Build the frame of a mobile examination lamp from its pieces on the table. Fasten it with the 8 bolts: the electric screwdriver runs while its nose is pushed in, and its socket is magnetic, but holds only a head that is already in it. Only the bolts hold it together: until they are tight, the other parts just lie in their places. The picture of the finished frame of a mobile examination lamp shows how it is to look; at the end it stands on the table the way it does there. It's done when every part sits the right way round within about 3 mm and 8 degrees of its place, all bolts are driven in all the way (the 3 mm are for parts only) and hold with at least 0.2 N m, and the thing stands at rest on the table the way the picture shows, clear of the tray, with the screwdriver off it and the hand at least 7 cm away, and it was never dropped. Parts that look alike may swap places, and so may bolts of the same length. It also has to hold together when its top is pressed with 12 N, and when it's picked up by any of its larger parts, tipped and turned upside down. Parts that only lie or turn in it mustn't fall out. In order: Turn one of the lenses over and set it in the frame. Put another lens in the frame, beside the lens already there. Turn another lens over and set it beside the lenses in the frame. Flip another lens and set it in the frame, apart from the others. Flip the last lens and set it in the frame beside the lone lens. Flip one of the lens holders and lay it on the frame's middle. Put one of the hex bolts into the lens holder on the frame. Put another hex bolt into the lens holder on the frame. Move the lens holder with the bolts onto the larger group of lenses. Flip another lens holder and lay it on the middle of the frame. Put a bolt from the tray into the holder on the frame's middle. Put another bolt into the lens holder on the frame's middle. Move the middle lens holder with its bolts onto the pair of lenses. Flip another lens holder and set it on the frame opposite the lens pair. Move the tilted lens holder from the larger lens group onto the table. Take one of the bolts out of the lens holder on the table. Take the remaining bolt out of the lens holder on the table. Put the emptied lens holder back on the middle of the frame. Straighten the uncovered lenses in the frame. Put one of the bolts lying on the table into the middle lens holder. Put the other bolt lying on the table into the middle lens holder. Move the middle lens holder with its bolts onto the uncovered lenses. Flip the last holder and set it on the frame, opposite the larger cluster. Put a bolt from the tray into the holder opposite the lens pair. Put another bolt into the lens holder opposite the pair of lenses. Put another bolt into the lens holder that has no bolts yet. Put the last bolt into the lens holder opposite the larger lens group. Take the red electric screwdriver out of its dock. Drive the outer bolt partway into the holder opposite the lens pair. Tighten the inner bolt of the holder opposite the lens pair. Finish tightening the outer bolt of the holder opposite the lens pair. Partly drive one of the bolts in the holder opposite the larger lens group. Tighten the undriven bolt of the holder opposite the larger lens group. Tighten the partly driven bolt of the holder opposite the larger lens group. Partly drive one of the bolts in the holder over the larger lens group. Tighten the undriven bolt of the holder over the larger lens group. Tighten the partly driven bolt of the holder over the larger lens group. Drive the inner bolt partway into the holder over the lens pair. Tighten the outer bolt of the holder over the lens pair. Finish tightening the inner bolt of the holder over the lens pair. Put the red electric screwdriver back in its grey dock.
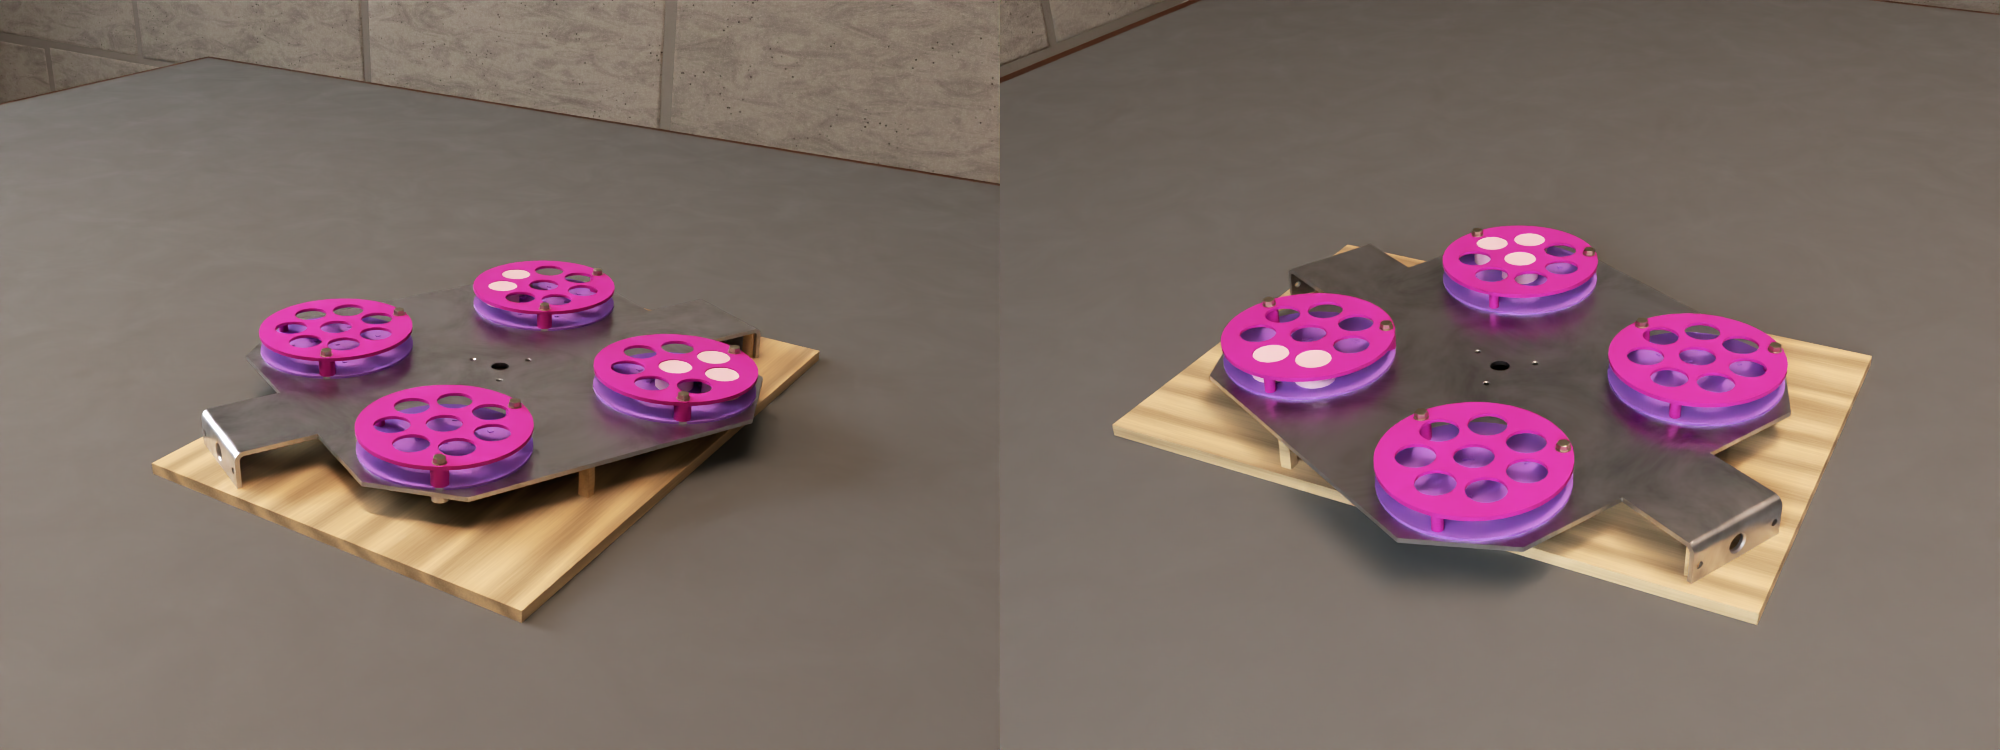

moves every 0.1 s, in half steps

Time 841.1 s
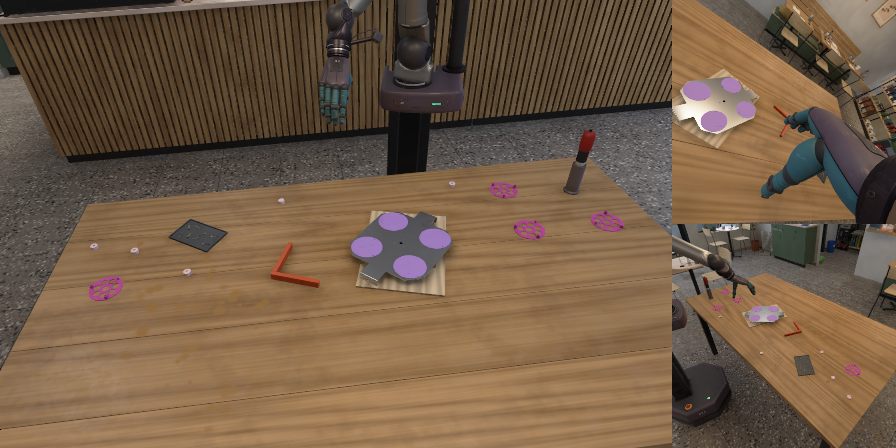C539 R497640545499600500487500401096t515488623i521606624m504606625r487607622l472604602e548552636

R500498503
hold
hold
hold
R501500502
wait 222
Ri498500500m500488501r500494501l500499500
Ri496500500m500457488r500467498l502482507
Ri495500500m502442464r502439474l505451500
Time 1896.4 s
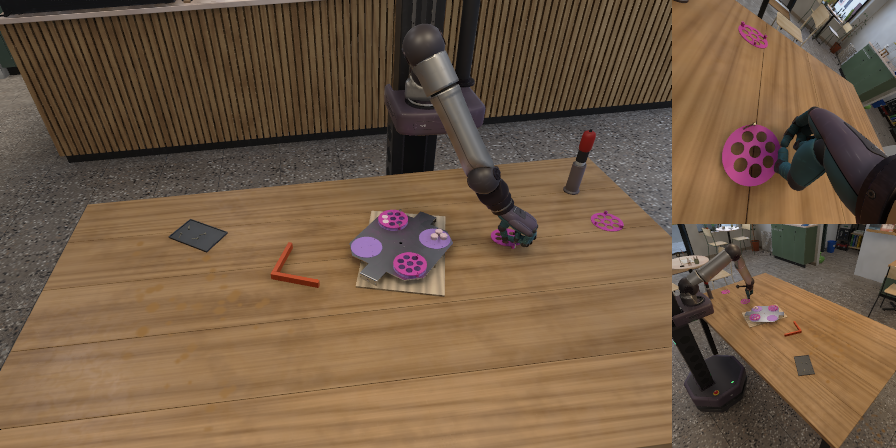C539 R613716489501600500596499473000t518536606i519552608m507544569r490541560l479540555e547594532

hold
hold
hold
hold
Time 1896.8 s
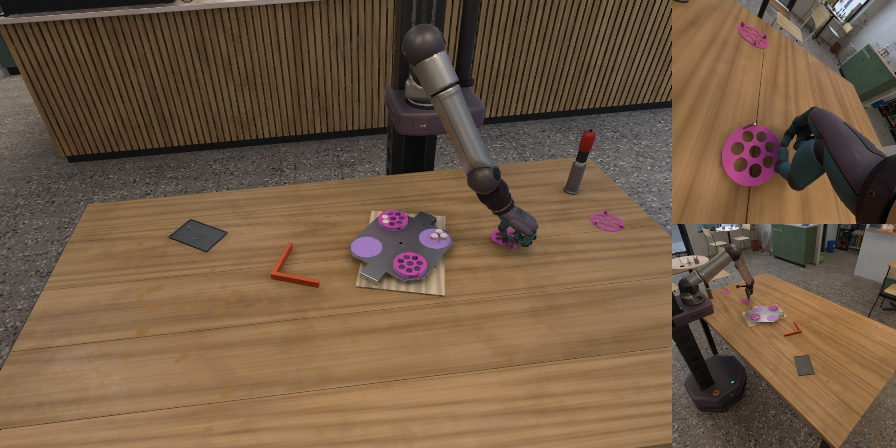C539 R613716489501600500596499473000t518536606i519552608m507544569r490541560l479540555e547594532

hold
hold
hold
hold
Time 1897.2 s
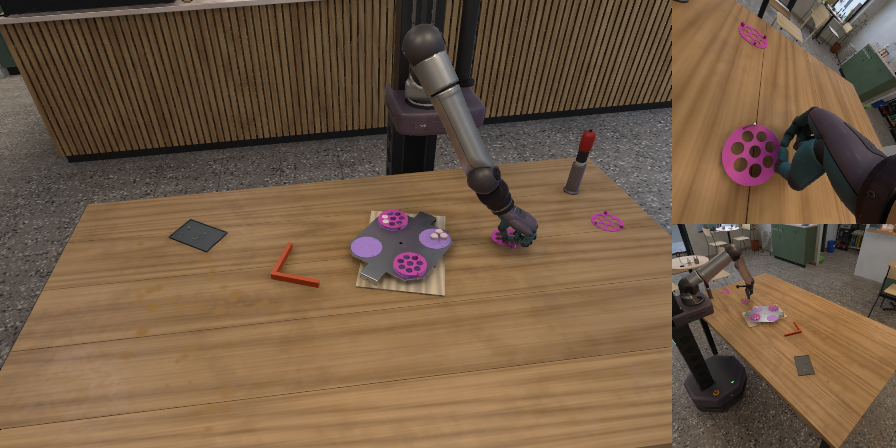C539 R613716489501600500596499473000t518536606i519552608m507544569r490541560l479540555e547594532

hold
hold
hold
hold
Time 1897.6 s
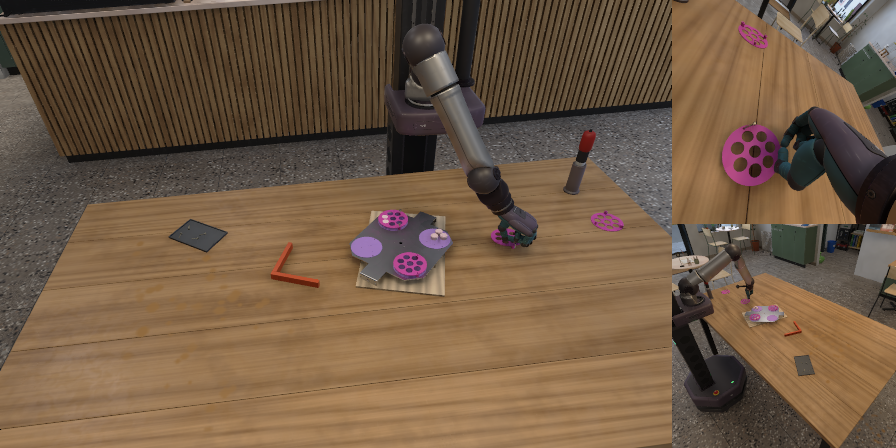C539 R613716489501600500596499473000t518536606i519552608m507544569r490541560l479540555e547594532

hold
hold
hold
hold
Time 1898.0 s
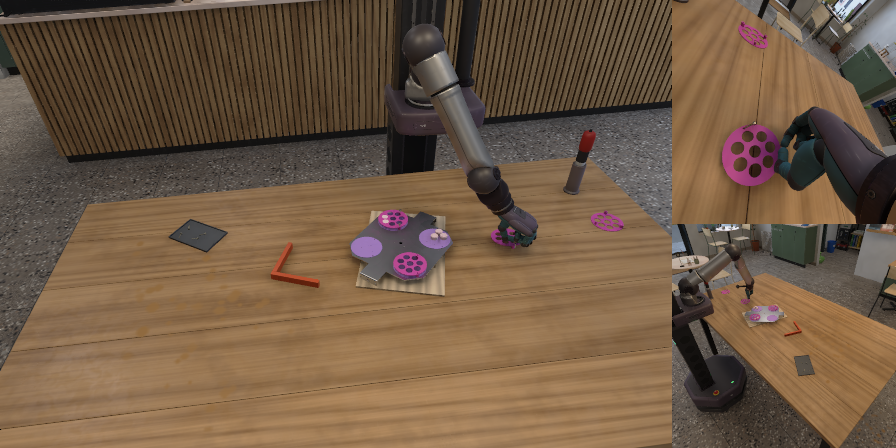C539 R613716489501600500596499473000t518536606i519552608m507544569r490541560l479540555e547594532

hold
hold
hold
hold
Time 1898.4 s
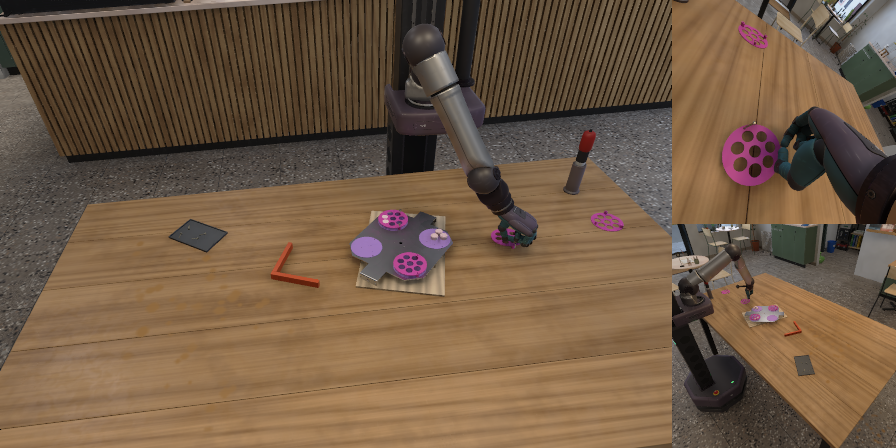C539 R613716489501600500596499473000t518536606i519552608m507544569r490541560l479540555e547594532

hold
hold
hold
hold
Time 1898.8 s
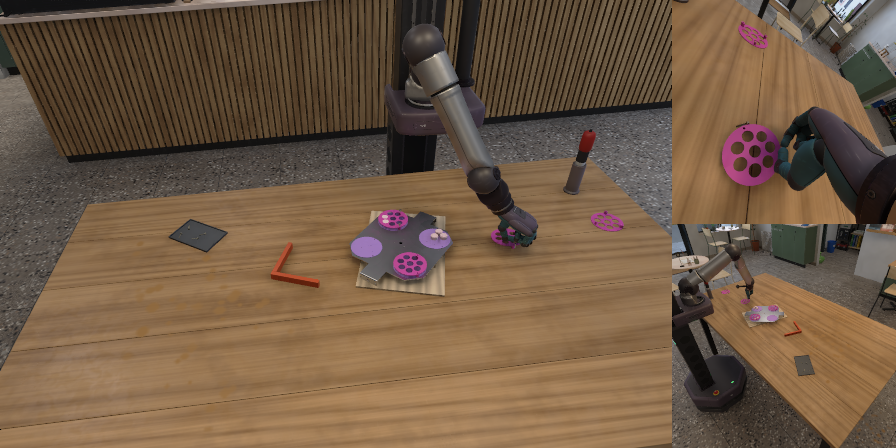C539 R613716489501600500596499473000t518536606i519552608m507544569r490541560l479540555e547594532

hold
hold
hold
hold
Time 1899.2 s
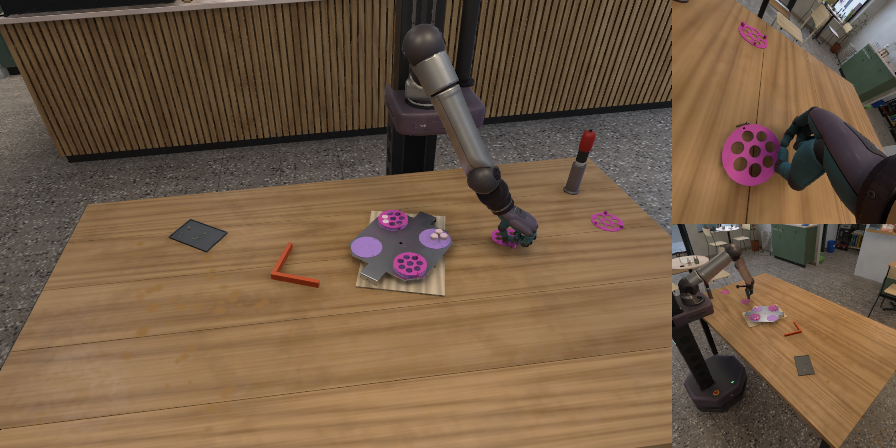C539 R613716489501600500596499473000t518536606i519552608m507544569r490541560l479540555e547594532

hold
hold
hold
hold
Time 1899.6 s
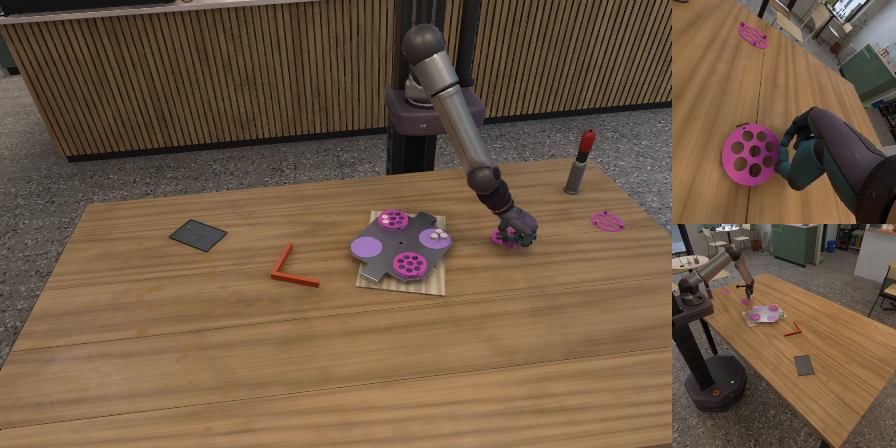C539 R613716489501600500596499473000t518536606i519552608m507544569r490541560l479540555e547594532

hold
hold
hold
hold
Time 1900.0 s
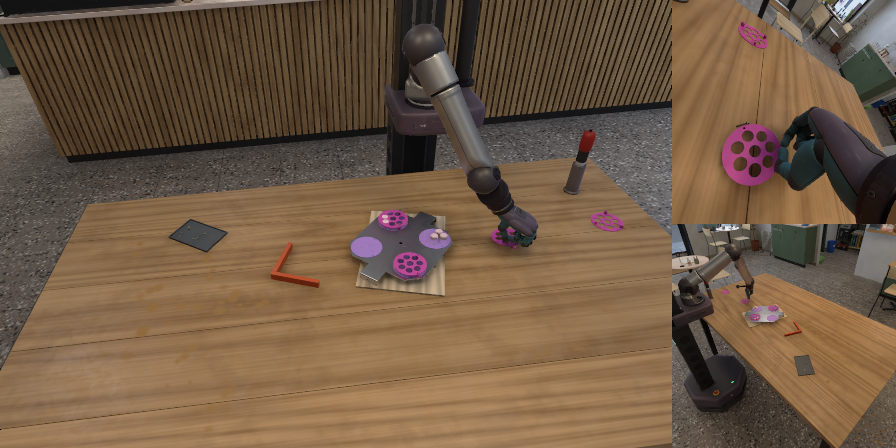C539 R613716489501600500596499473000t518536606i519552608m507544569r490541560l479540555e547594532

hold
hold
hold
hold
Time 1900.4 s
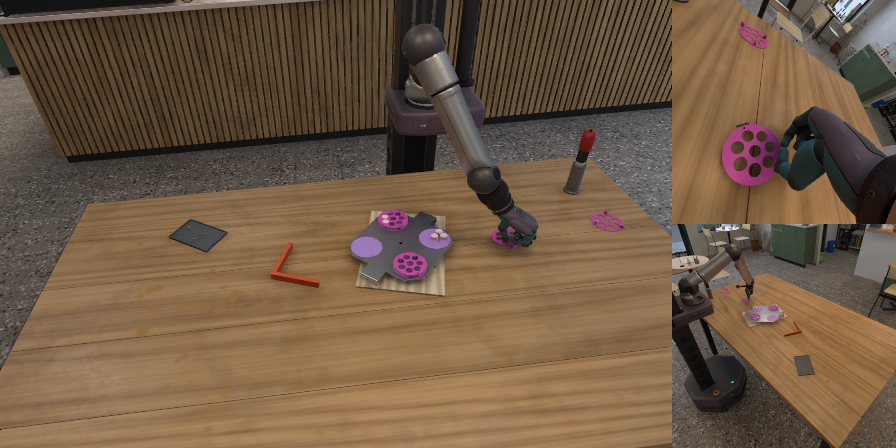C539 R613716489501600500596499473000t518536606i519552608m507544569r490541560l479540555e547594532

hold
hold
hold
hold
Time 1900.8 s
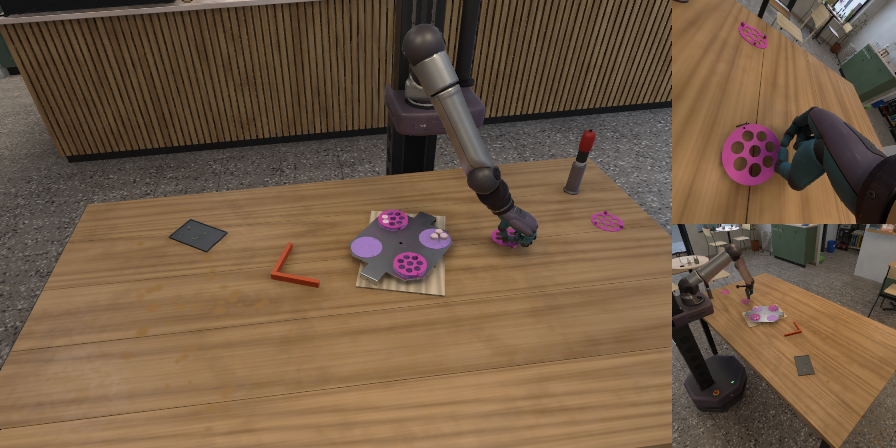C539 R613716489501600500596499473000t518536606i519552608m507544569r490541560l479540555e547594532

hold
hold
hold
hold
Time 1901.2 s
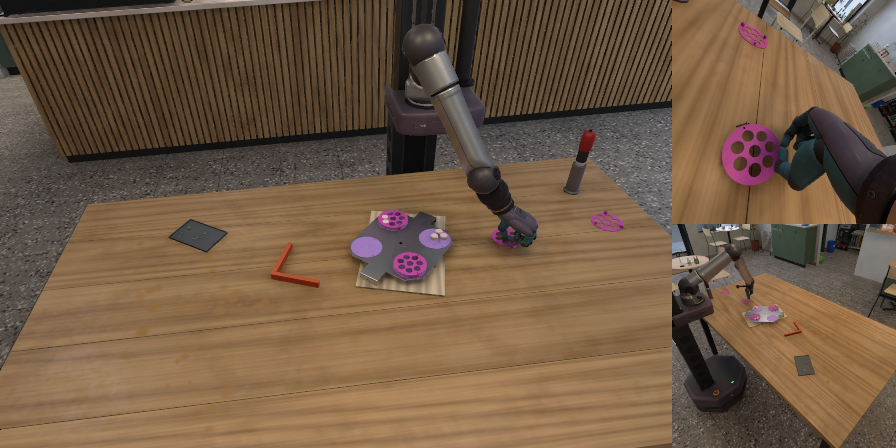C539 R613716489501600500596499473000t518536606i519552608m507544569r490541560l479540555e547594532

hold
hold
hold
hold
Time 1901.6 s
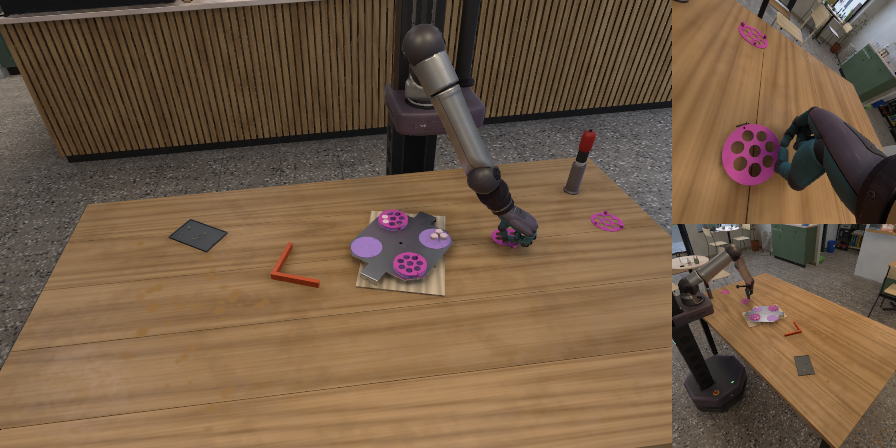C539 R613716489501600500596499473000t518536606i519552608m507544569r490541560l479540555e547594532

hold
hold
hold
hold
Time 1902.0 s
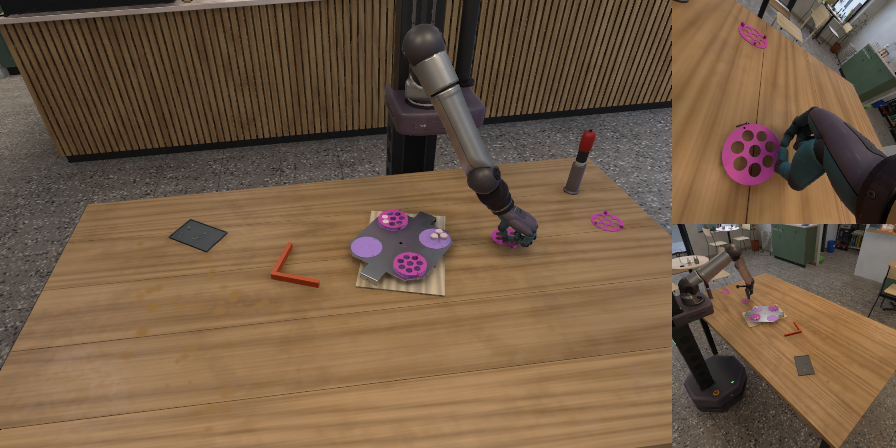C539 R613716489501600500596499473000t518536606i519552608m507544569r490541560l479540555e547594532

hold
hold
hold
hold
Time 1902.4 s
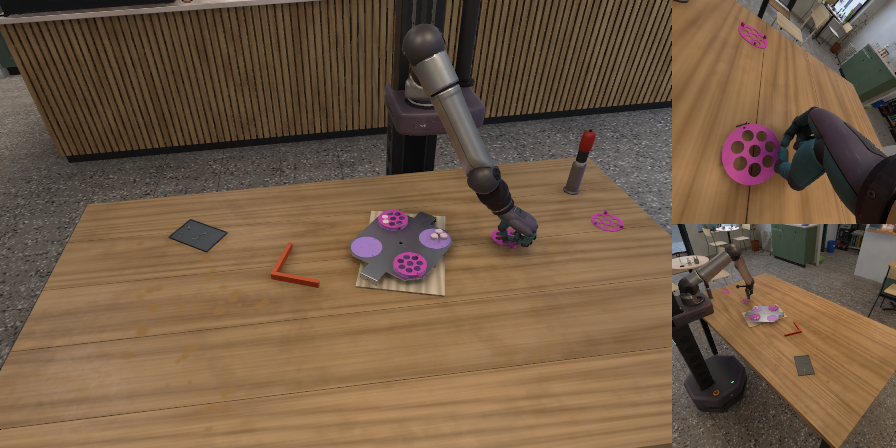C539 R613716489501600500596499473000t518536606i519552608m507544569r490541560l479540555e547594532

Rt500502500
hold
hold
Rt501502499
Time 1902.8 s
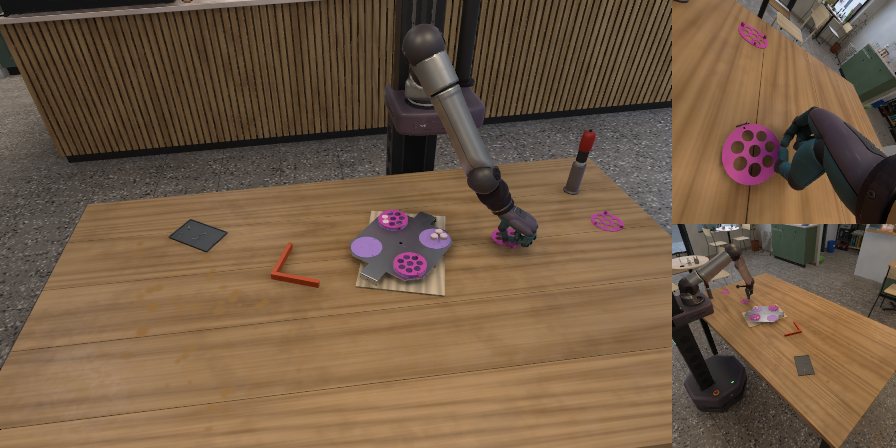C539 R613716489501600500596499473000t518536606i519552608m507544569r490541560l479540555e547594532

hold
hold
hold
hold
